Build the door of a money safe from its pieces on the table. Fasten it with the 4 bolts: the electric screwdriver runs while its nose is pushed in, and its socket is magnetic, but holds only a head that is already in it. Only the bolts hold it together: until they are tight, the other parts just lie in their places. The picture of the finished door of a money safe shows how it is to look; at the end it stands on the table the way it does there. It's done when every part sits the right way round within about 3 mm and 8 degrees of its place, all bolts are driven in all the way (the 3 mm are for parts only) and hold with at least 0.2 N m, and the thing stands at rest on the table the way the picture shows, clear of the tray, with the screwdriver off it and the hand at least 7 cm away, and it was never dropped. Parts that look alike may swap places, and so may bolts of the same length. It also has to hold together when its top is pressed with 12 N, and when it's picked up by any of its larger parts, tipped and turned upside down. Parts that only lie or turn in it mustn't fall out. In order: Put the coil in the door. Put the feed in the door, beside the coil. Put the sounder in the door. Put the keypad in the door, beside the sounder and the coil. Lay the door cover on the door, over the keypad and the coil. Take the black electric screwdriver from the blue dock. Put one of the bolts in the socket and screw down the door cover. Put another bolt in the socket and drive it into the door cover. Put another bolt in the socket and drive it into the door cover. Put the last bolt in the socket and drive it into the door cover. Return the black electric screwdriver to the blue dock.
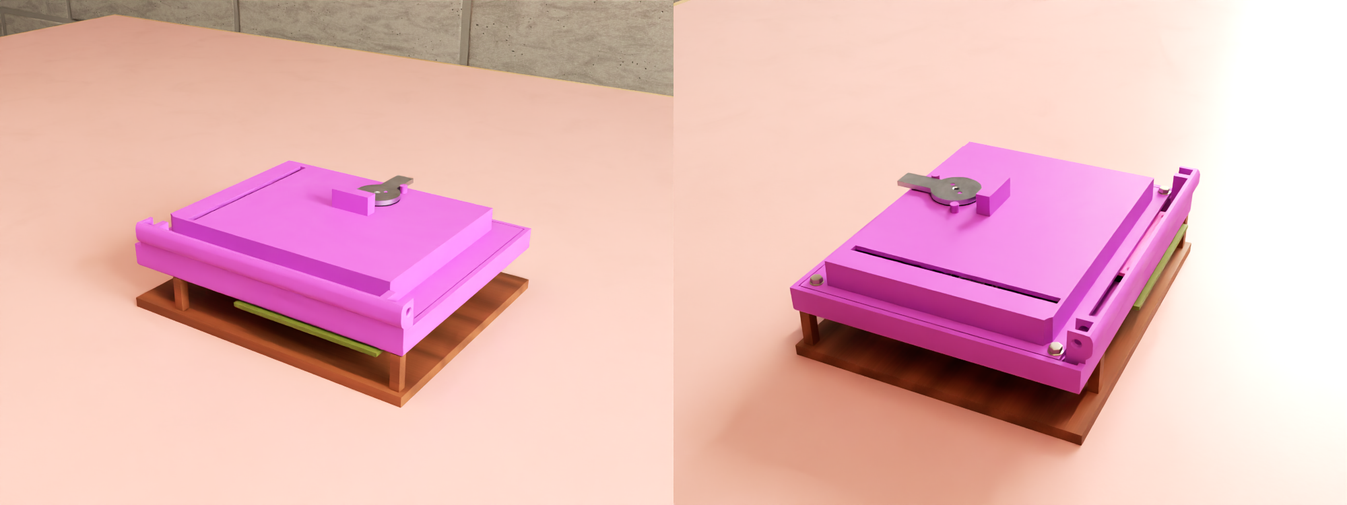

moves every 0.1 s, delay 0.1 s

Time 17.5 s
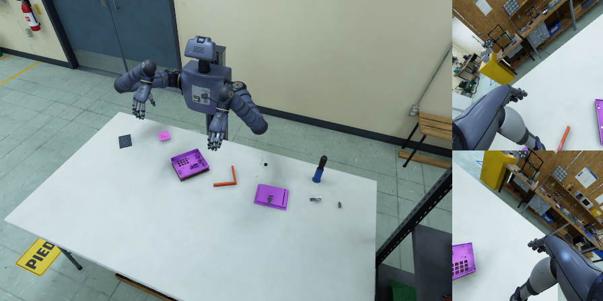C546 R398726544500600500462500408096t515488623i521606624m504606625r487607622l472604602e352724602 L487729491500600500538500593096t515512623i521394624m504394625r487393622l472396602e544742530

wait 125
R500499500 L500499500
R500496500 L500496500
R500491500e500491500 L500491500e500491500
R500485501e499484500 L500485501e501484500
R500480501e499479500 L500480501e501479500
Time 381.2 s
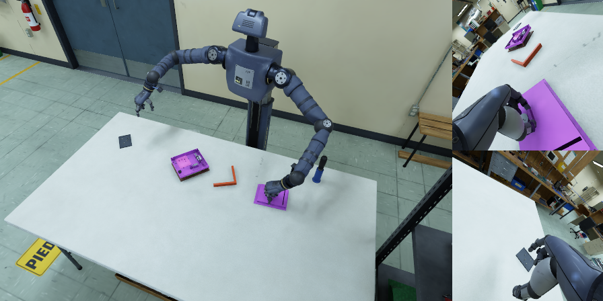C546 R379763589500600500421500439053t515500624i515593625m507543574r490540566l479539559e418723682 L561814471500600500596500473010t515471624i516435624m506456571r490460564l479461557e625736520

Lm500500497r500500497
Lm500500497l500500498
Lm500500497r500500497l500500498
Lm500500497l500500498
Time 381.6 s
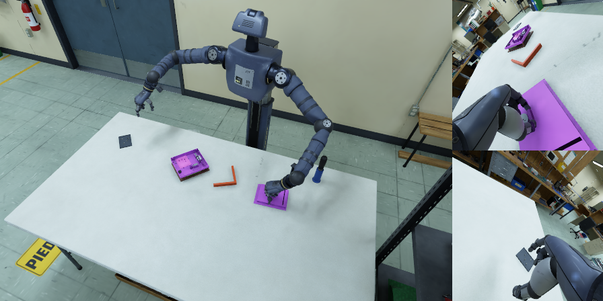C546 R379763589500600500421500439053t515500624i515593625m507543574r490540566l479539559e418723682 L561814472500600500596500473010t515471624i515435625m506456567r490460560l479460554e625736520

Lm500500497r500499497l500499498
Lm500500497l500499498
Lm500499498r500499498
Lm500499498r500499498l500499499
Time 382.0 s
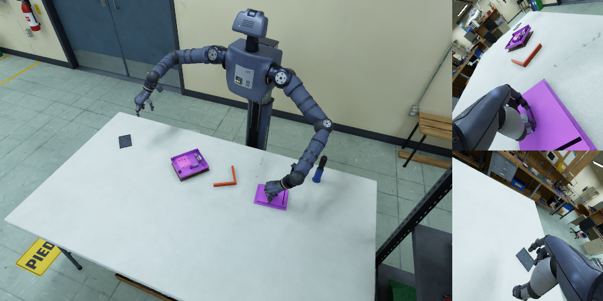C546 R379763589500600500421500439053t515500624i515593625m507543574r490540566l479539559e418723682 L561814472500600500596500473011t515471624i515435625m506455563r490459557l478459552e625736520

Ll500499499
Lr499499499
Lr499498499
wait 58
L500497499
L499488499
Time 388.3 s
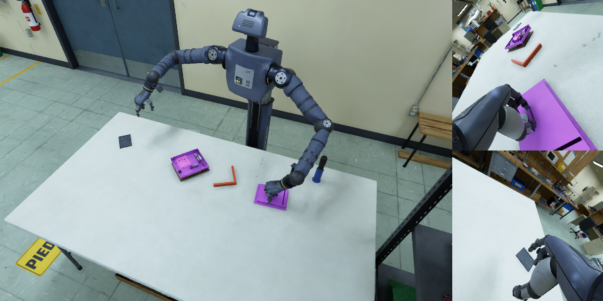C546 R379763589500600500421500439053t515500624i515593625m507543574r490540566l479539559e418723682 L561814472500600500596500473011t515471624i515435625m506455563r490457556l478458551e625736520

L497477500t502488497i502510497e507485498
L494467503500499500500i502511497
L487463506500497500500
L477462509500496500500
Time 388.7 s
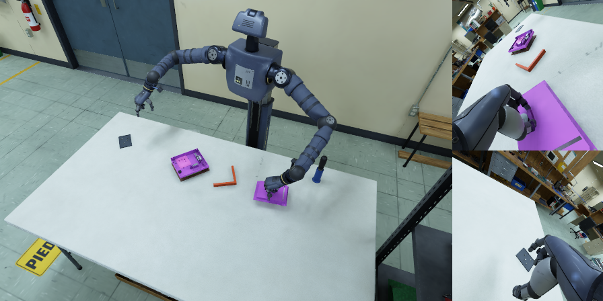C546 R379763589500600500421500439053t515500624i515593625m507543574r490540566l479539559e418723682 L558802473501600500597499475010t516470624i516435625m506455563r490457556l478458551e629728519

L470464512500495500500
L467467514500494500500t500489497
L466473515500493500500
L466482515500493501500
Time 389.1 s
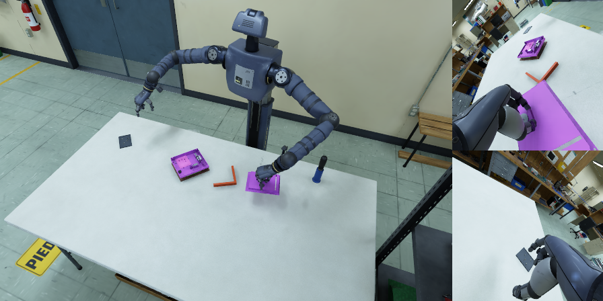C546 R379763589500600500421500439053t515500624i515593625m507543574r490540566l479539559e418723682 L544787478501600499599499483010t515470624i516435625m506455563r490457556l478458551e629725518

L468491516501494501500
L469496515501494500500t501489497
L468497514500494500500
L464497515500494500500
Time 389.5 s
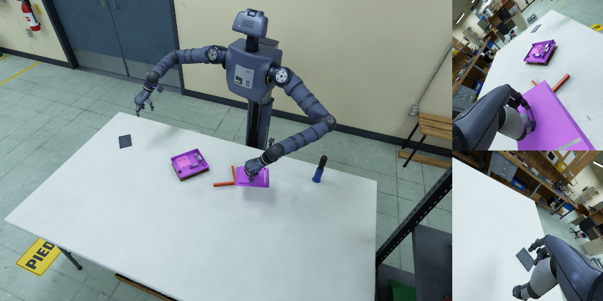C546 R379763589500600500421500439053t515500624i515593625m507543574r490540566l479539559e418723682 L530785485501600500600499493010t515470624i516435625m506455563r490457556l478458551e624729516

L464498515500494500500e481510491
L469498513500494501500
L470499513500494501500
L466499515500494500500
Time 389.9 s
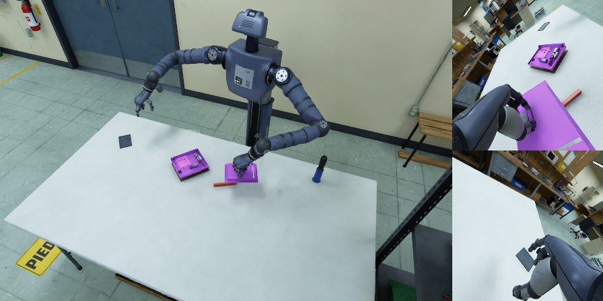C546 R379763589500600500421500439053t515500624i515593625m507543574r490540566l479539559e418723682 L517784490501600501600499501010t515470624i516435625m506455563r490457556l478458551e618732513

L464499516500493500500
L467499514499494500500t502489498
L470499513499494500500
L468500514500494500500
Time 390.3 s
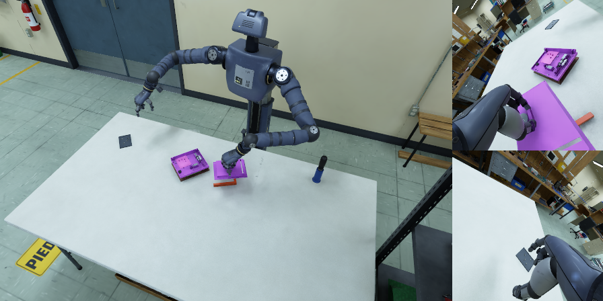C546 R379763589500600500421500439053t515500624i515593625m507543574r490540566l479539559e418723682 L501784498501600500599499511010t516470624i516435625m506455563r490457556l478458551e604739510

L465499514500494500500t501489497
L466499514500494500500
L468500514500494500500
L469499514500494500500
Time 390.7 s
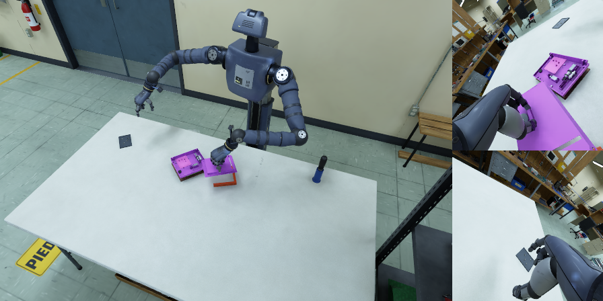C546 R379763589500600500421500439053t515500624i515593625m507543574r490540566l479539559e418723682 L488784503501600501598499519010t516470624i516435625m506455563r490457556l478458551e593744510

L468498514500494500500
L466500514499494500500
L466501514499493500500
L469501513500494500500
